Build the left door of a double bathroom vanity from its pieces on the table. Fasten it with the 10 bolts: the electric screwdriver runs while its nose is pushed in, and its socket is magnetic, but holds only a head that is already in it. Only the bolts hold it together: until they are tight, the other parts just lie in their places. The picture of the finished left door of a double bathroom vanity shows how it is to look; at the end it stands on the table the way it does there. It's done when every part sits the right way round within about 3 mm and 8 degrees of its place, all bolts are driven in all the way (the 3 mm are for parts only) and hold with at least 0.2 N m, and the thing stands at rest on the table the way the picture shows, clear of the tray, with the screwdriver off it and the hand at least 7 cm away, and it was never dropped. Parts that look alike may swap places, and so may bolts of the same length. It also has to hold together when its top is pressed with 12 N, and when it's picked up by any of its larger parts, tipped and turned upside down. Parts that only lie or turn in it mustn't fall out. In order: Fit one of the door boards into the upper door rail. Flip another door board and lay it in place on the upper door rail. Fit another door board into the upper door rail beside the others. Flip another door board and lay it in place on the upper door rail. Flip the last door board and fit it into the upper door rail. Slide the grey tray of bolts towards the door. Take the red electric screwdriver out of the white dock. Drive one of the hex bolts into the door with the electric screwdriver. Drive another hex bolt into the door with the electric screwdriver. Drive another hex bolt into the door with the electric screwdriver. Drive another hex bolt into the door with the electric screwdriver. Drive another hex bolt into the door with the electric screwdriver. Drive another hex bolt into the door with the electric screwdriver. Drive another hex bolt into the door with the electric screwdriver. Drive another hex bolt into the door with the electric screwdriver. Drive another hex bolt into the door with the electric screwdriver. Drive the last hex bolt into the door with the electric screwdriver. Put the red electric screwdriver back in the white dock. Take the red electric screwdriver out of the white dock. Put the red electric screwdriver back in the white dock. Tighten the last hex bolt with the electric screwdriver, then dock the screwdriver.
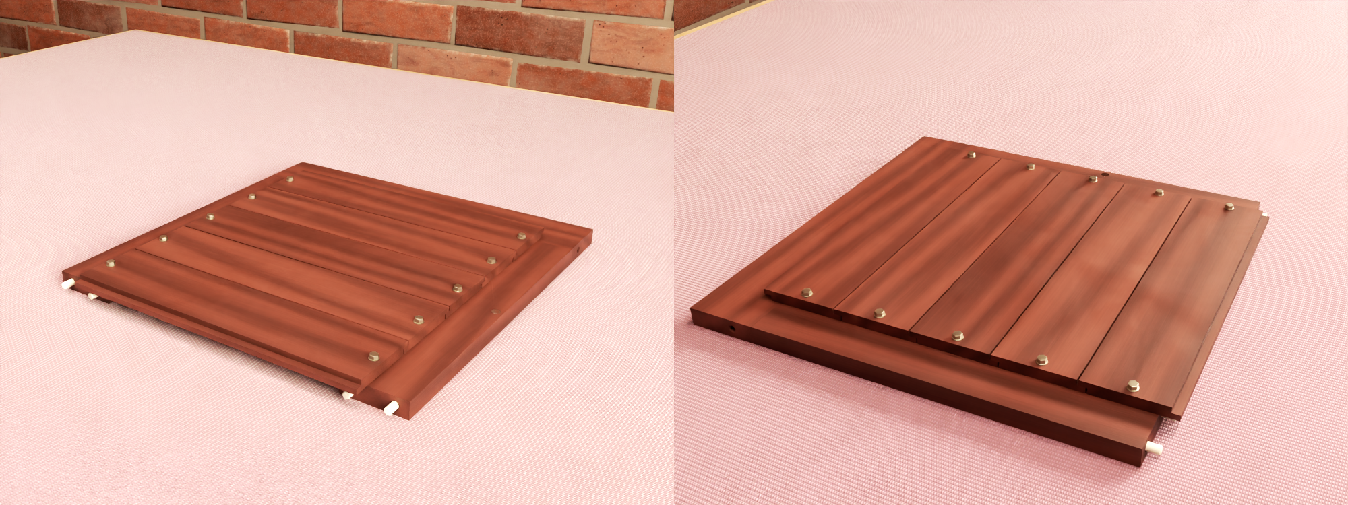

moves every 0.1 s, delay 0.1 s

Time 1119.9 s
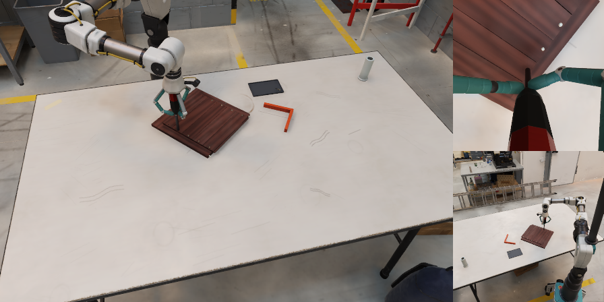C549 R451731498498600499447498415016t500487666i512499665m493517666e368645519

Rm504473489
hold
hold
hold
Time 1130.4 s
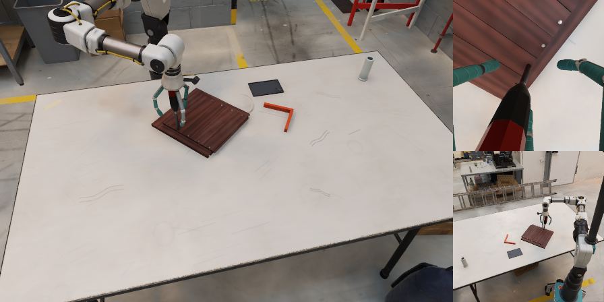C549 R450728499497600500447498415100t500444699i549528699m451528699e367645519

R498498504497500498500
R497497508494500496500
R496496511491500494500
R496496512491500493500
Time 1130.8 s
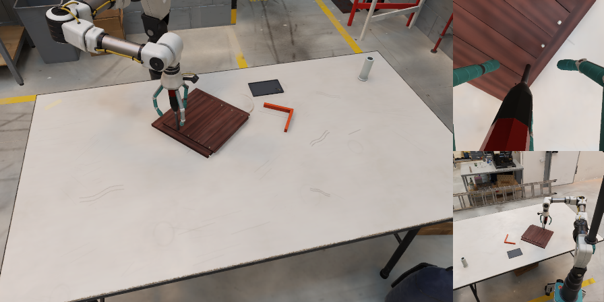C549 R450728499499600497447497415100t500444699i549528699m451528699e366644520

R497497509493500495500
hold
hold
hold
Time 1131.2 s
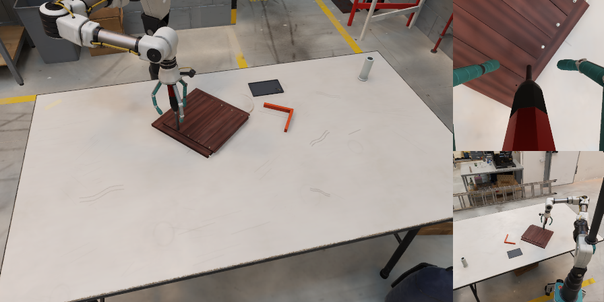C549 R450727501504599489447493415100t500444699i549528699m451528699e361642522

hold
hold
hold
hold
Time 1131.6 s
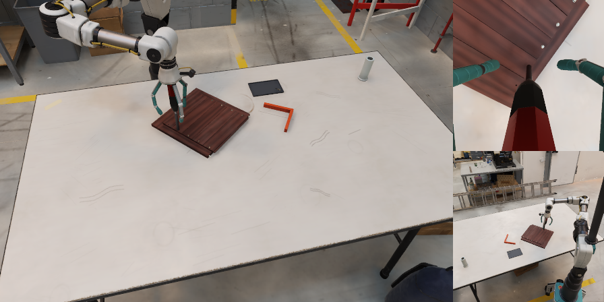C549 R450727501504599489447493415100t500444699i549528699m451528699e361641522

hold
hold
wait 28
R500500501
R502503500500500503500
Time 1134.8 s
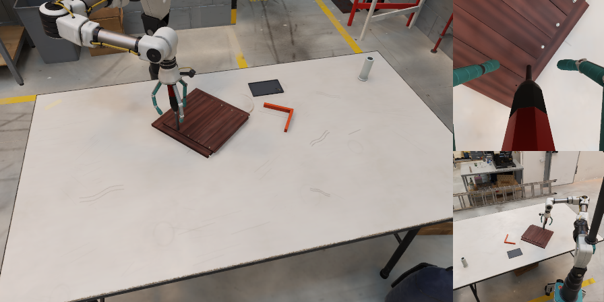C549 R450727501504599489447493415100t500444699i549528699m451528699e361641522

R503506500501500504500t500505500i496498500m504498500
Rt500510500i491495500m509495500
Rt500512500i489494500m511494500
Rt500512491i490494492m511494494
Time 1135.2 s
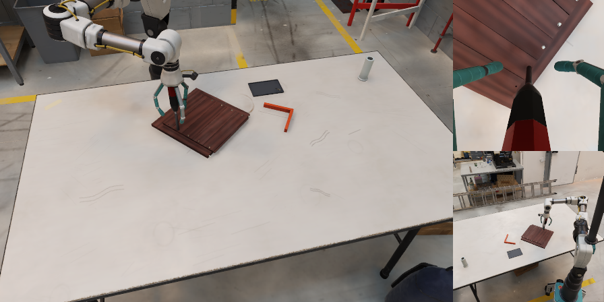C549 R451729501500600490447492415085t500451699i542525699m457525699e363643521

Rt500512479i490494480m510494481
Rt500512470i490494470m510494470
Rt500511479i491495478m509495477
Rt500511490i491495489m509495488
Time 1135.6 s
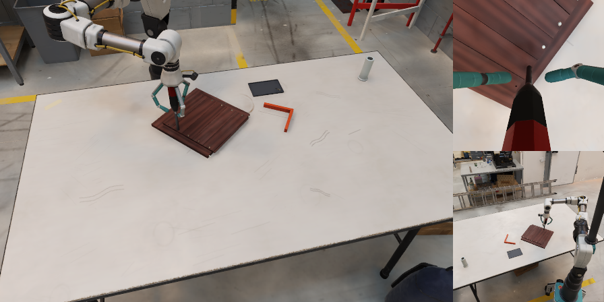C549 R450729501500600490447492415046t500471669i525515670m474515670e364643521

Rt500510499i491495498m509495498
Rt500512500i490494500m509495499
Rt500511500i490494500m510494500
Rt500501498i498499498m502499498
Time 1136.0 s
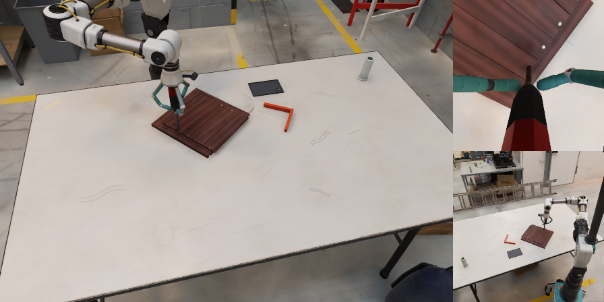C549 R450729501500600490447492415023t500483668i515509668m484510668e364643521

Rt500499497i499499497m502498497
Rt500500497
Rt500504499i497498498m504498498
Ri497499499m504498499
hold
Ri497498499
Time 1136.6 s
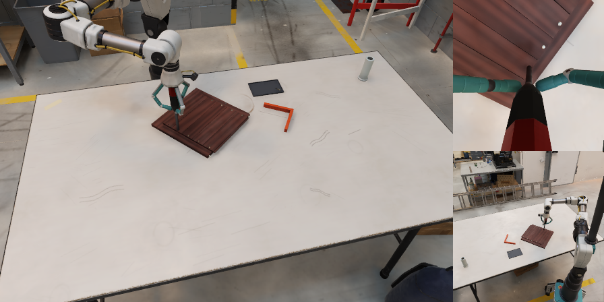C549 R450729501500600490447492415022t500483667i515509667m484509667e364643521

Rt500502499
hold
R500498501
R499498498502500500500
R498498496504500500500
R498498494506500500500
R498498494507500500500
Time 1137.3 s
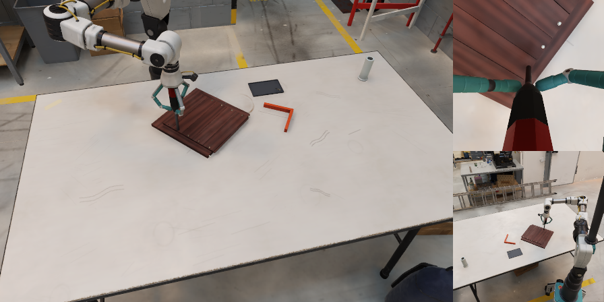C549 R450729500500600493447494415022t500483667i515508667m484509667e364643521

R498499494507500500500
R498499495506500500500
R498500497
R498501499
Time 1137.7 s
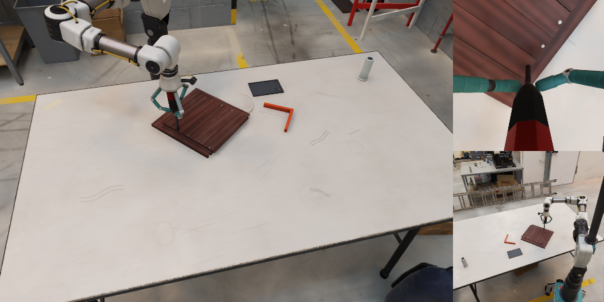C549 R450729498500600500447500415022t500483667i515508667m484509667e364643520

R499502501
R499503501
hold
hold
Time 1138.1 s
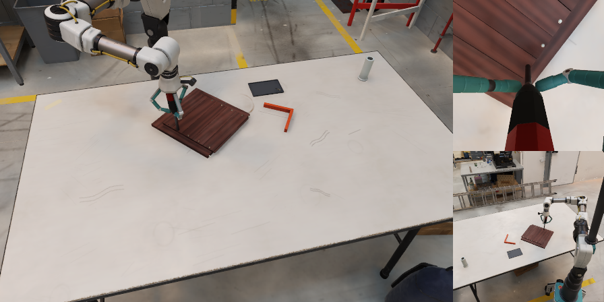C549 R449730498501600501447501415021t500483667i515508667m485509667e365643520

Ri497499499
hold
hold
hold
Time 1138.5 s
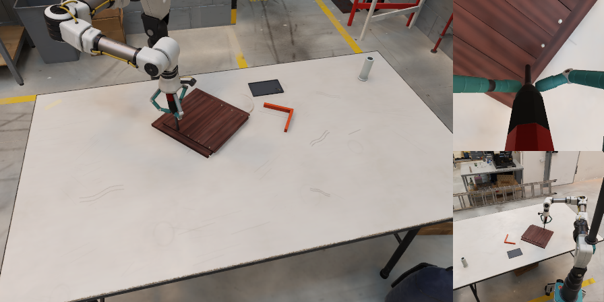C549 R449730498501600501447501415021t500483667i515508667m485509667e365643520

Rm503497498
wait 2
Rt500503499i496498499m504497498
Rt500508496i491495496m509494495
Rt500513493i486492492m515491491
Rt500513492i485491491m516491490
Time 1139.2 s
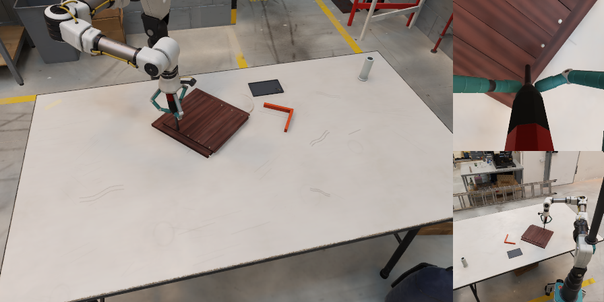C549 R449730498501600501447501415019t500484666i514508666m485508666e365643520

hold
hold
Rt500512493i486492492
Rm515490491
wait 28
Rm515490490
hold
hold
Rt500512494
hold
hold
hold
hold
R502500503498500504500
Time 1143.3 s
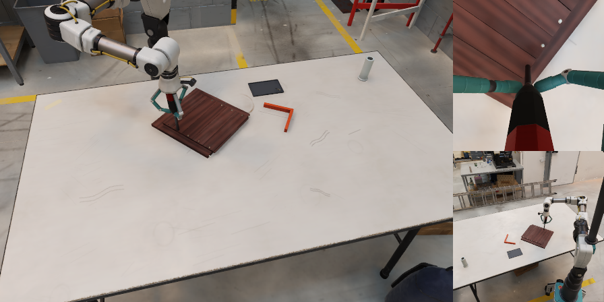C549 R449730498501600501447501415018t500485666i513507666m486508666e364643520

R507499506494500509500
R512500510491500514500i486492491
R515501512489500517500
R515502512488500518500
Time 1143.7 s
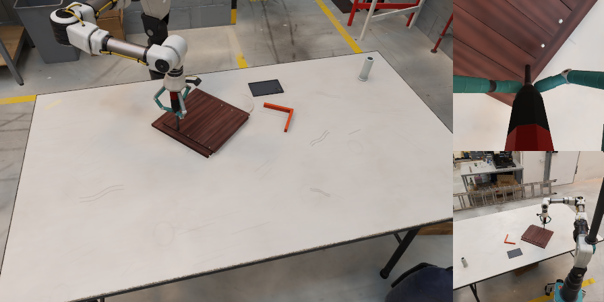C549 R452730499489599494448489415018t500485666i513507666m486508666e373647517

R515503512487500519500
R514502512487500518500
R513500511488500517500
R510495508491500513500
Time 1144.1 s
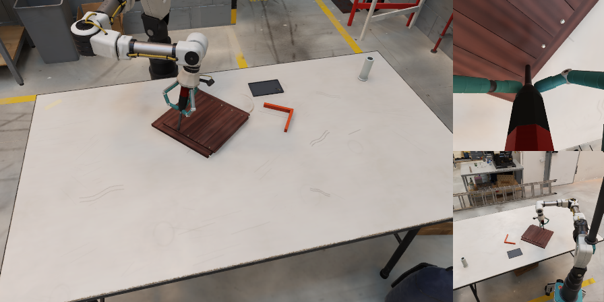C549 R455730501472595483452471417018t500485666i513507666m486508666e385652513

R506490505
R508485508496504503500t500512493
R517485515497509497500
R531490523497514493500
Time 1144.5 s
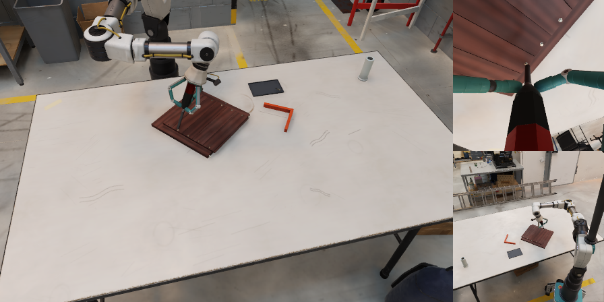C549 R457728503464591478453462420018t500485666i513507666m486508666e395656512

R543492530497519490500e533506500
R549492535497523489500
R551492537497525488500
R551493538497525488500
